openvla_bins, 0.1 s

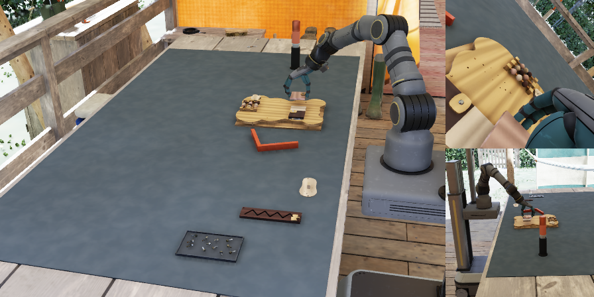R 272 -197 2027, 5 88 47, -97 -7 23, 50, tips 13 7 105, 18 69 106, 3 69 105. Base. Camera 831, -4 -89 -46

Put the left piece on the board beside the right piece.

128 131 131 127 128 129 108 127 128 128 128 128 128 128 128 128 128 128 128
